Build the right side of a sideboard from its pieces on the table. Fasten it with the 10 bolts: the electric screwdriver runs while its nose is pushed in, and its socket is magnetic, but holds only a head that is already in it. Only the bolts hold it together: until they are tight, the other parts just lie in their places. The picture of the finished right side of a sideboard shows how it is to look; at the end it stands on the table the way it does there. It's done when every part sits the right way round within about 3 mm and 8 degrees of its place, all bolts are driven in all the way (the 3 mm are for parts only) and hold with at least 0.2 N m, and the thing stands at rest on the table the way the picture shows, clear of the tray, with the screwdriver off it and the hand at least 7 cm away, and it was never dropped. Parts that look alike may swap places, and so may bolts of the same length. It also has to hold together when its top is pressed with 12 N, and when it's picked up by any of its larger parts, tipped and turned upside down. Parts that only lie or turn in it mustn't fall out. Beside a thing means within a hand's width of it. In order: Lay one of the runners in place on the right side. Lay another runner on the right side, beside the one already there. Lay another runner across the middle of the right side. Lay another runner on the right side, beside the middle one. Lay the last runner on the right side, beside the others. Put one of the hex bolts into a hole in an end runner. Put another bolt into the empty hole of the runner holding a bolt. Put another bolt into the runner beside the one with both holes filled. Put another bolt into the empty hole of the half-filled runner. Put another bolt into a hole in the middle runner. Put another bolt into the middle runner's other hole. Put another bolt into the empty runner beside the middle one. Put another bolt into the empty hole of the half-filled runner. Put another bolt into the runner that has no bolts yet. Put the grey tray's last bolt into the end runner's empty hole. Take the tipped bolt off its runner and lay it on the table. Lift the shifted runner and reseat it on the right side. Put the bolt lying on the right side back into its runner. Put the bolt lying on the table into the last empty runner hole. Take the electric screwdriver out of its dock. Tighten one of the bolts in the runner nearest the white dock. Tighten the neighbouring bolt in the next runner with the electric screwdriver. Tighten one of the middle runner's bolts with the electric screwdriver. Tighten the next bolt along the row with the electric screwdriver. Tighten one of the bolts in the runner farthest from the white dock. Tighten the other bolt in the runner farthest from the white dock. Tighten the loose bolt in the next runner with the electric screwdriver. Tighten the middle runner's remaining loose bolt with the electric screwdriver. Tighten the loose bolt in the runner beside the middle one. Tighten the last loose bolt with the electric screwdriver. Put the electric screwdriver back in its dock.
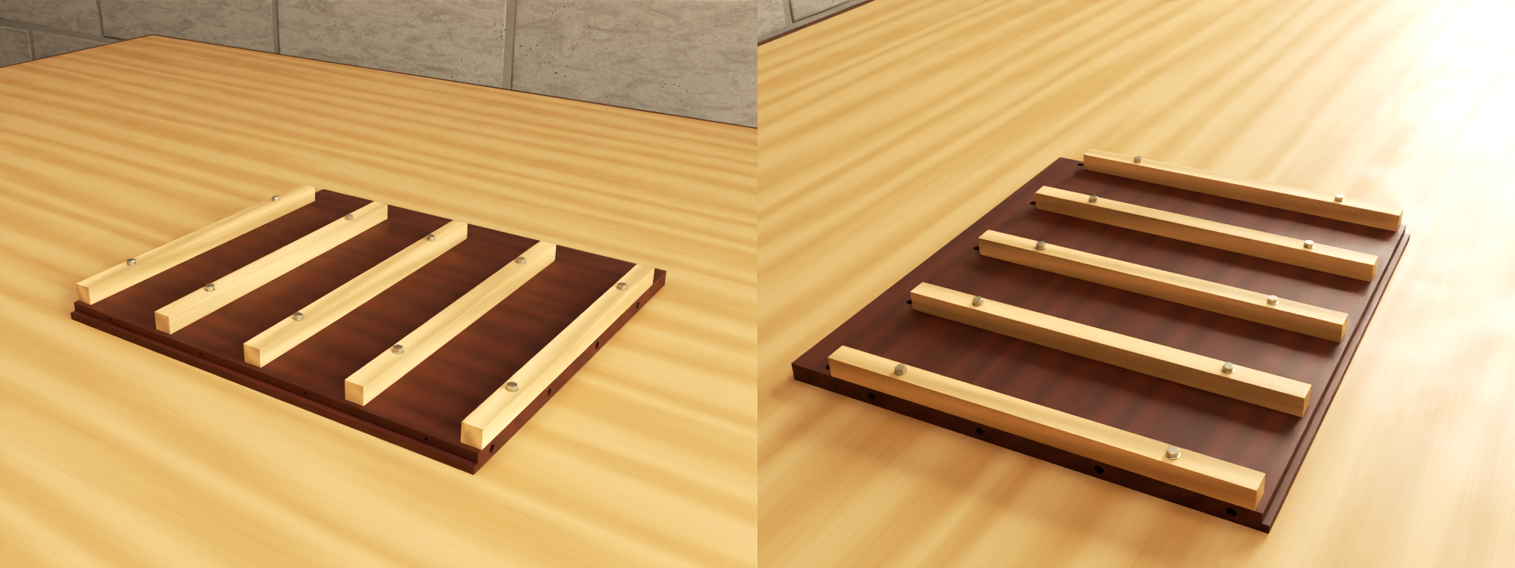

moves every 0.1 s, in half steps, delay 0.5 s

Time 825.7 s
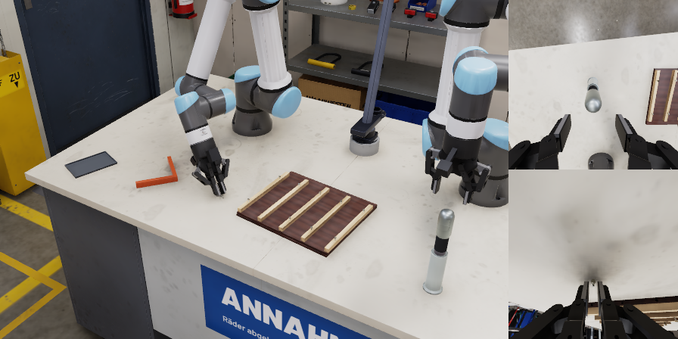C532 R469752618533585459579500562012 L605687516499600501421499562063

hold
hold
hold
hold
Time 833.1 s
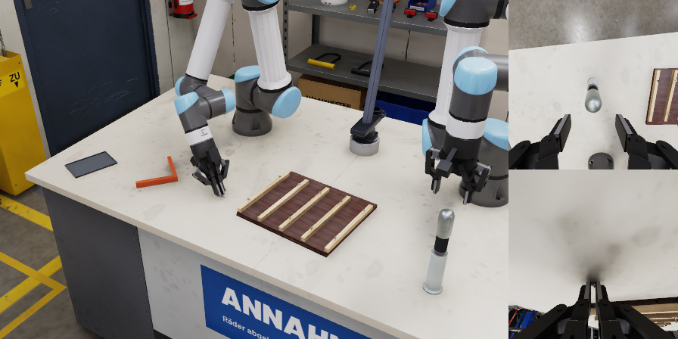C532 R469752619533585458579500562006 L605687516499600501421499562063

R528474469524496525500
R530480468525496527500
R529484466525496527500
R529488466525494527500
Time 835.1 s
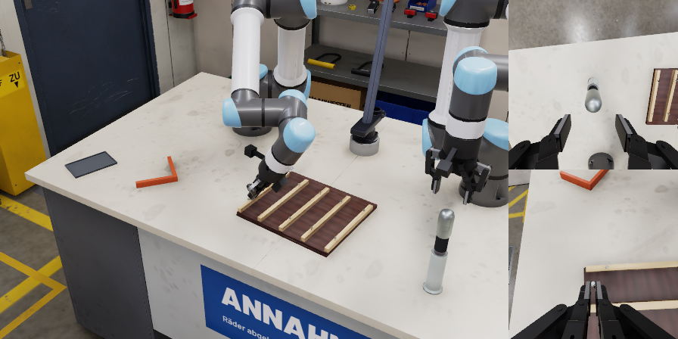C532 R496736588454581536565503576006 L605687516499600500421499562063

R508522502
R504514502
hold
hold
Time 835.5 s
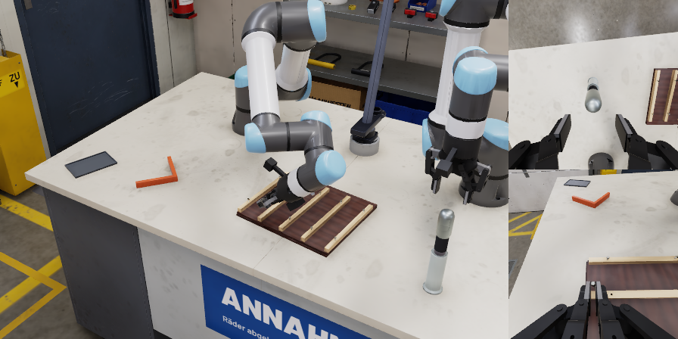C532 R503740583440565547562501579006 L605687516499600500421499562063

hold
hold
hold
hold
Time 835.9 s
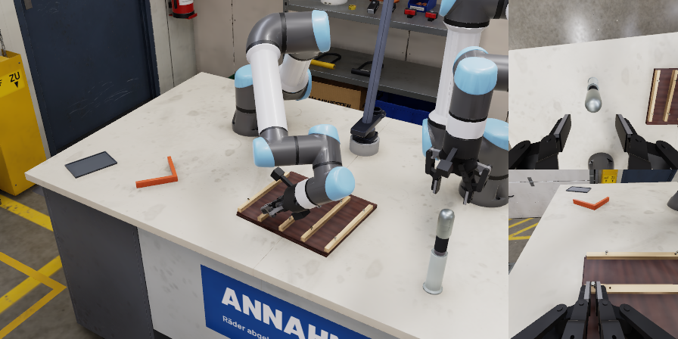C532 R504744583438562548561500579006 L605687516499600501421499562063

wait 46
R501494502
R501486502
R496478505495502496500
R490472511490502492500
R481472518484504484500
R476482526478504478500
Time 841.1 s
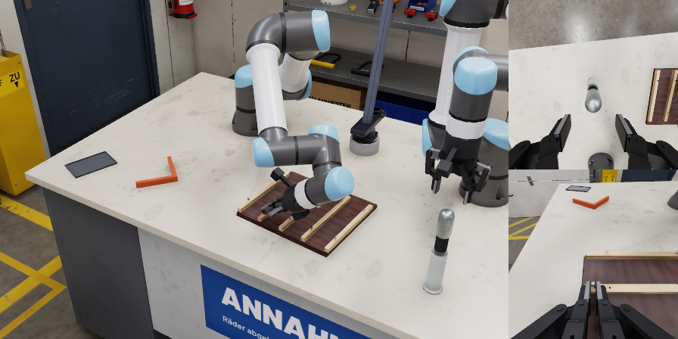C532 R504744583438562548561500579006 L605687516499600501421499562063

R471488529473506474500
R471490529473506474500
R470490532473506474500
R469494535473504474500
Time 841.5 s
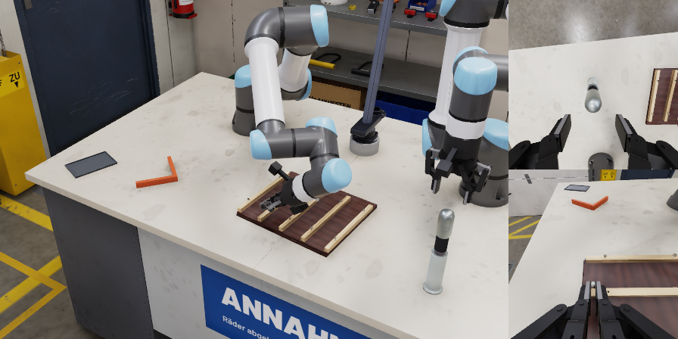C532 R503739584441567546562501578006 L605687516499600501421499562063

R470496532473504474500
R471498529474506476500
R471502529474506476500
R468504528475506473500
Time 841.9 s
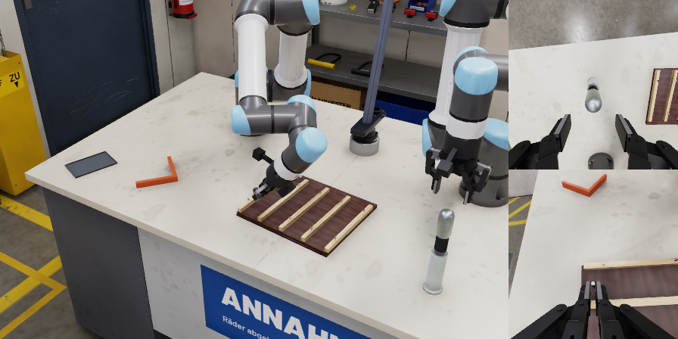C532 R496736591457584534566504575006 L605687516499600501421499562063

R468504528475506473500
R471504529474506476500
R472506531474506476500
R470508532474506476500
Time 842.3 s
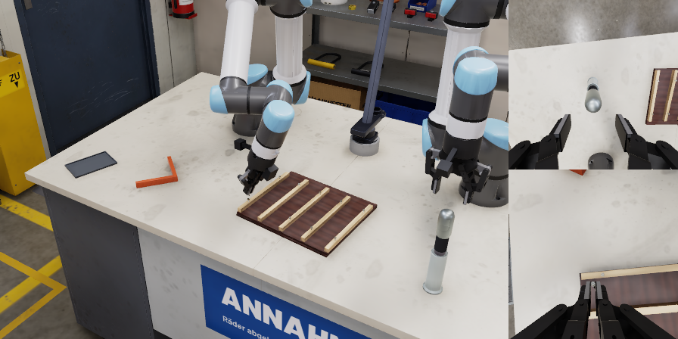C532 R490736598475595517570506571006 L605687516499600501421499562063

R467512531474506476500
R466516529476506475500
R466516529476506475500
R469518530474506476500
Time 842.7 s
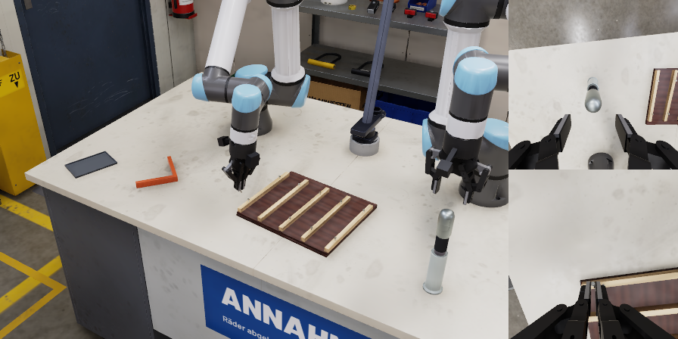C532 R483737604494600498574505567006 L605687516499600501421499562063

R469520530474506476500
R470522527477504477500
R477524523482504481500
R488522514488502488500
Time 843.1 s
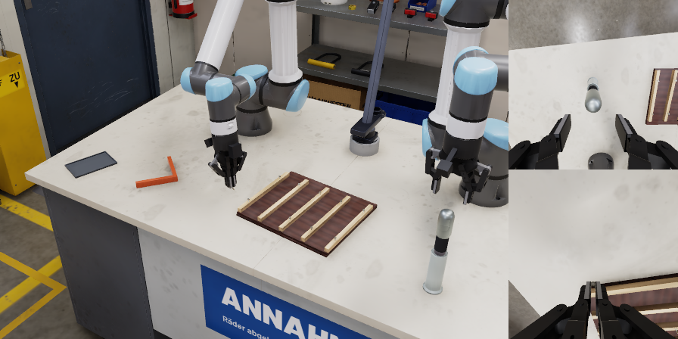C532 R476740611513597479578503563006 L605687516499600501421499562063

R495522508494502494500
R498522504
R498522501
R500522500
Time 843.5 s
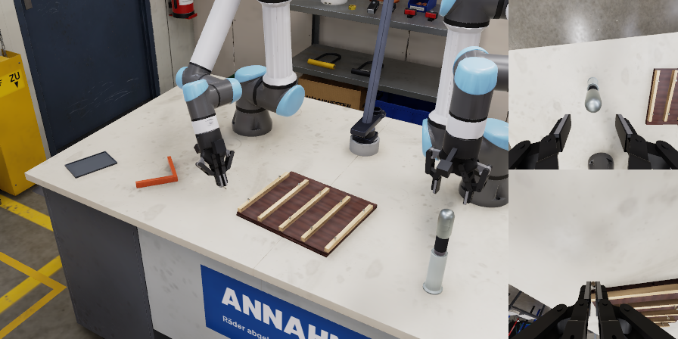C532 R469744617528588461581501559006 L605687516499600501421499562063

R502518499
R502514499
hold
hold
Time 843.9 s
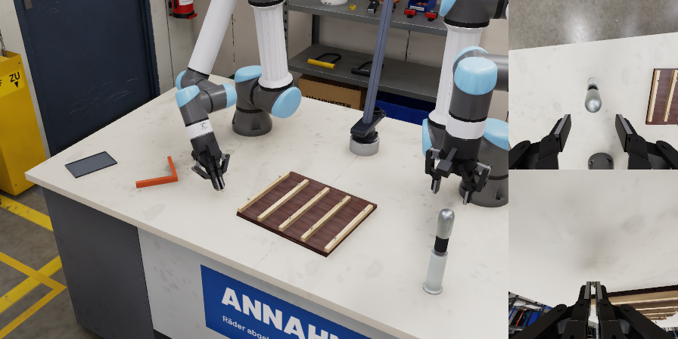C532 R468748619531585457581500558006 L605687516499600501421499562063

hold
hold
hold
hold
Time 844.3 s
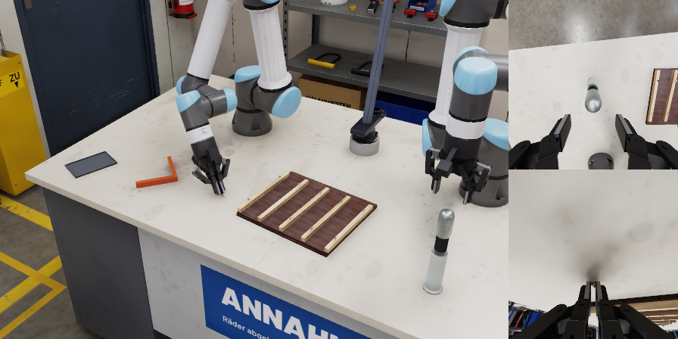C532 R468752618531585457581500558006 L605687516499600501421499562063

hold
hold
hold
R500502500500500500514
R500502500500500500506
R500500500
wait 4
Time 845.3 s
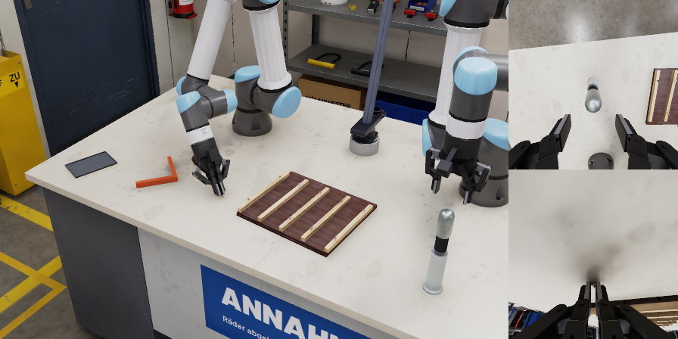C532 R468752618531585457581500558017 L605687516499600501421499562063

R500494500500498500500
R502488499501498502500
R502480496506496506500
R504476495511490510500
R508478493514486512500
R511482491518484515500
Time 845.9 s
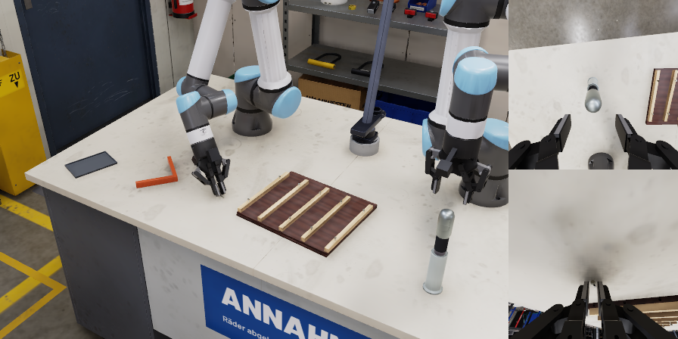C532 R468752618531585457581500558012 L605687516499600501421499562063

R513484490519482517500
R511484491519482517500
R508490493514488512500
R504494495510492508500
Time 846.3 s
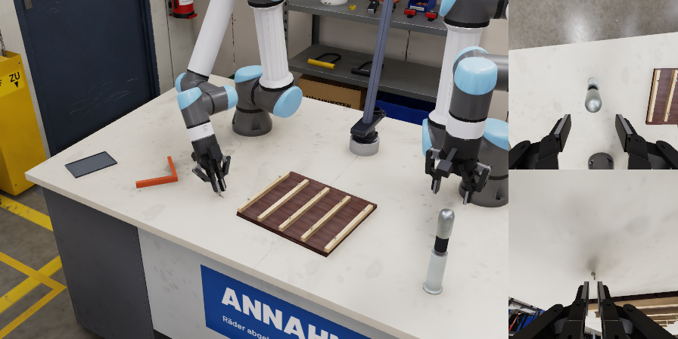C532 R469748617528589463578501563012 L605687516499600501421499562063

R502498499
R502498499501498502500
hold
hold
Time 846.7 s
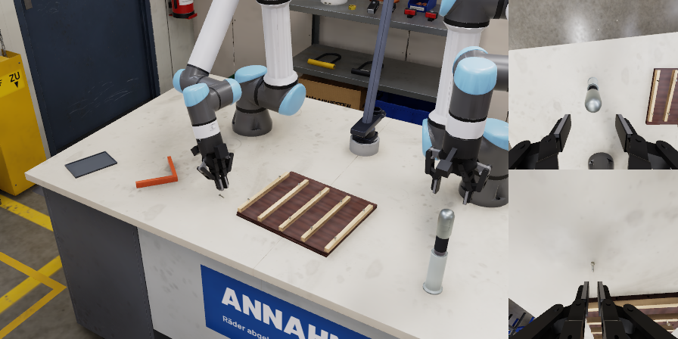C532 R472744615521595479569500572012 L605687516499600501421499562063

hold
hold
hold
hold
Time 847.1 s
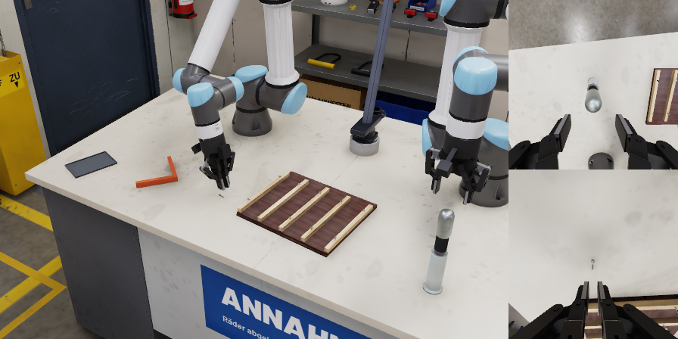C532 R472744615519597482567500574012 L605687516499600501421499562063

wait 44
R498502501499500498500
R497506502494502494500
R494512506491502489500
R491518508484502481500
R487522510478504478500
R488524512478504478500
R492522510483502482500
